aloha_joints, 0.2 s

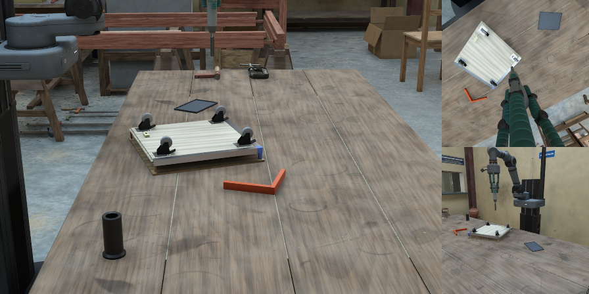R joints -15 9 20 69 -34 110 136, 577 84 413, 0 3 -100, -24 97 3, 33. Torso joints 793. Base. Camera 629 -1878 649, -1 94 -33, 100 1 -1
[-0.254, 0.154, 0.346, 1.202, -0.601, 1.925, 2.375, 0.26, 0.793, 0.000, 0.000, 0.000]

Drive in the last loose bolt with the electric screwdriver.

[-0.230, 0.192, 0.353, 1.263, -0.558, 1.834, 2.387, 0.15, 0.793, 0.000, 0.000, 0.000]
